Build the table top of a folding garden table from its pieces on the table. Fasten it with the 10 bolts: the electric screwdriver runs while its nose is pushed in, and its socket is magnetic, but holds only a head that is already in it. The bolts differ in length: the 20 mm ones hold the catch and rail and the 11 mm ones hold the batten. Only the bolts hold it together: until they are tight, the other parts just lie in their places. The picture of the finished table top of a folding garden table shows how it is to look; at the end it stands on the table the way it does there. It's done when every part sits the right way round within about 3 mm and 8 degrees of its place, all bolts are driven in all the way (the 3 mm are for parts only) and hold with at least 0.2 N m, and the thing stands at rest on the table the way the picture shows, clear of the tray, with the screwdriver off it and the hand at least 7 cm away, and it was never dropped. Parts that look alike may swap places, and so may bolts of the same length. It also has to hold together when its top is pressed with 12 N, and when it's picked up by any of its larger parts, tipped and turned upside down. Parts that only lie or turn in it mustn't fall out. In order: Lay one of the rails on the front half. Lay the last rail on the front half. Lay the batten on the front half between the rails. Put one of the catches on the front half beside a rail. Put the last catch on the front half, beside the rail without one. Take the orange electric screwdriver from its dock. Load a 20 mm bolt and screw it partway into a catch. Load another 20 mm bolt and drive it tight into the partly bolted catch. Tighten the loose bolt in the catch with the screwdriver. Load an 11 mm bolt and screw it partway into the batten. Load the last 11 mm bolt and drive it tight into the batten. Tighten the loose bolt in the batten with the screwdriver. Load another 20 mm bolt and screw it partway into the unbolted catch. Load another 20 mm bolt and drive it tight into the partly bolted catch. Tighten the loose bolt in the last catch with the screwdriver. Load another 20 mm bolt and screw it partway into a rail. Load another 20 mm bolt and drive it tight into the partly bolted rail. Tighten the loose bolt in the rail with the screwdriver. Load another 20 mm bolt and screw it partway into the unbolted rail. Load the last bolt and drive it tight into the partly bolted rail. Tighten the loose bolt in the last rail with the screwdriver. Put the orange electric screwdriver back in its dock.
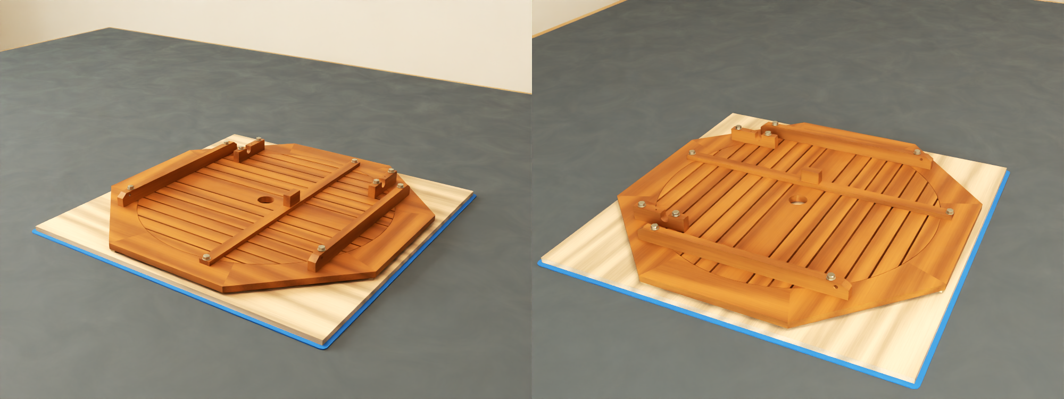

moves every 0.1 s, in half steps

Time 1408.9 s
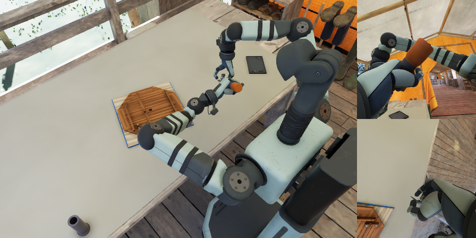C551 R532703466438574476578558479005t514527590i515553592m505536562r492534556e600637459 L553685436597524503483577439000t529446587i517469558m505470557r493472552e468671370

hold
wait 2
Lm500491490r499491493
hold
hold
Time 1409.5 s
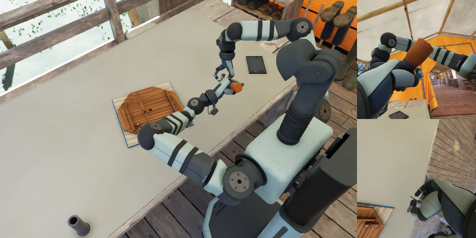C551 R532703466438574476578558479005t514527590i515553592m505536562r492534556e600637459 L553685436597524503483577439000t529446587i517469558m505470557r492472552e468671370

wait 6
Lm499491491
hold
hold
hold
hold
hold
L502496496m501491491
R506494499 L503492490
R510488501 L500488486498500502500
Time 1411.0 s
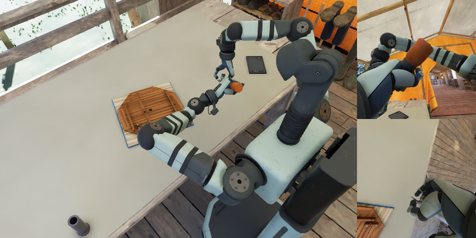C551 R532703466438574476578558479005t514527590i515553592m505536562r492534556e600637459 L553684436597524503483577439000t529446587i517469558m505470557r492472551e468671370

R510488497504496501500 L487492490492500499500
R505496489506490503500 L470496498484500498500
R489518474507484505500 L450502510476502495500
R473540462509478507500 L435504516471502494500
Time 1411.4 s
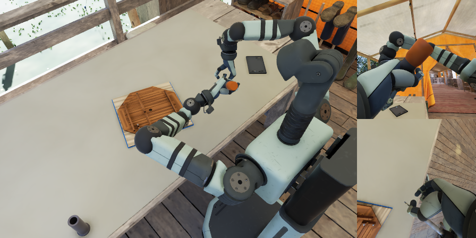C551 R533703464438574474578561486005t514527590i515553592m505536562r492534556e601636458 L547684435598522500484570431000t529446587i517469558m505470557r492472551e466670366

R461552457513474510500 L429508519467502494500
R456554454513472510500 L429508521467502494500
R459554454513474510500 L429510519467502494500
R465550459511476507500 L429510517467502494500
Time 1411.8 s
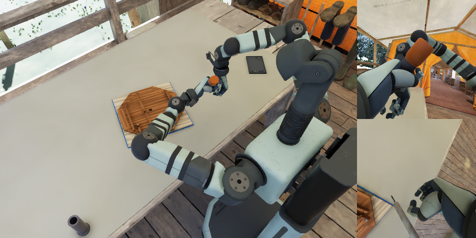C551 R525713456439573469576565505005t514527590i515553592m505536562r492534556e595640460 L533686440599516494486554417000t529446587i517469558m505470557r492472551e463673362

R474542468509480507500 L431508519467502494500
R481530475507484507500 L433508522467504494500
R488520484505490505500 L433508522467504494500r499491494
R493510491504494502500 L433508520467502494500m499491491
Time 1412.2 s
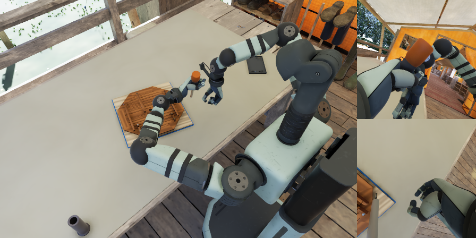C551 R519722449440572465570568520005t514527590i515553592m505536562r492534556e590642460 L516688445599507488486529405000t529446587i517469558m505470557r492472552e462677361

R499504494 L433510518467502494500
L435512518467502494500
L443514517472502494500r499491493
L456520512478500497500
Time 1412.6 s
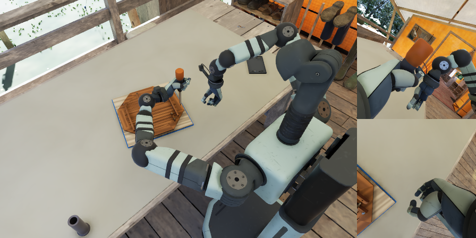C551 R518723449440572465570568522005t514527590i515553592m505536562r492534556e589643460 L501691449599498485486506401000t529446587i517469558m504470557r492472552e462684362

L475526507486500498500
L490530501m501491491
L500530498
L502522498500500502500
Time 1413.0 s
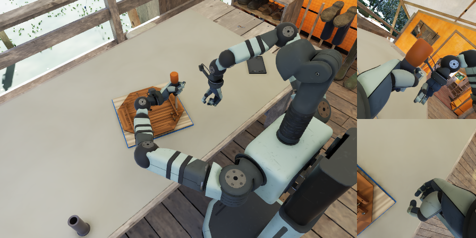C551 R518723449440572465570568521005t514527590i515553592m505536562r492534556e589643460 L497698450599496486486500401000t529446587i517469558m505470557r492472552e463689364

L504510499
hold
hold
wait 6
Lr500491493
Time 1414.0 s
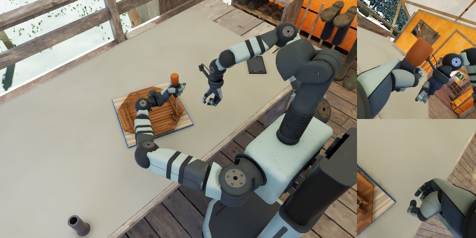C551 R518723449440572465570568521005t514527590i515553592m505536562r492534556e589643460 L497699450599496485485499401000t529446587i517469558m505470557r492472551e463689364

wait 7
Lm499491491
hold
hold
hold
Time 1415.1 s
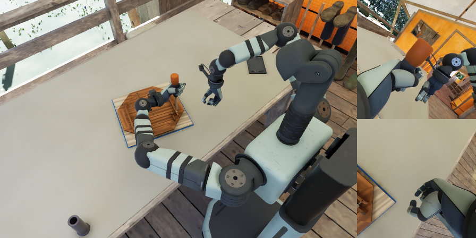C551 R518723449440572465570568521005t514527590i515553592m505536562r492534556e589643460 L497699450599496485485499401000t529446587i517469558m504470557r492472551e463689364

Li502492490
hold
Lm501491491
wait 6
Li501492489r499490494
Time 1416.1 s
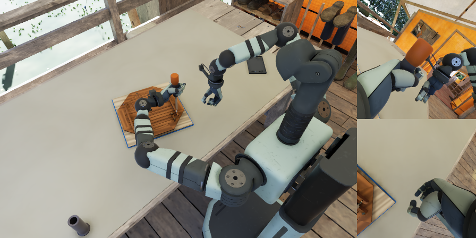C551 R518723449440572465570568521005t514527590i515553592m505536562r492534556e589643460 L497699450599496485485499401000t529446587i517469558m505470557r492472551e463689364

hold
hold
L502500498
L502502498
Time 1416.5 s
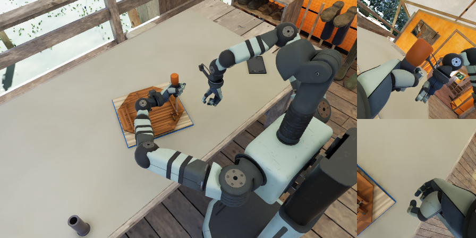C551 R518723449440572465570568521005t514527590i515553592m505536562r492534556e589643460 L497699450599496485485499401000t529446587i517469558m505470557r492471552e463689364

L502504498
L502502498m499491490r499491493
hold
L502498498
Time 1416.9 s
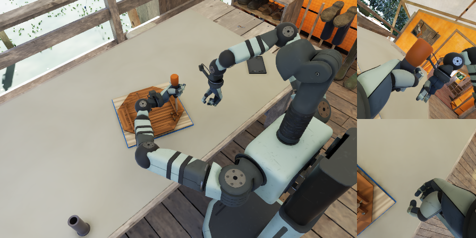C551 R518723449440572465570568521005t514527590i515553592m505536562r492534556e589643460 L497700450599496486485499401000t529446587i517469558m504470557r492472552e463690364

hold
L504500499m500491491
hold
hold
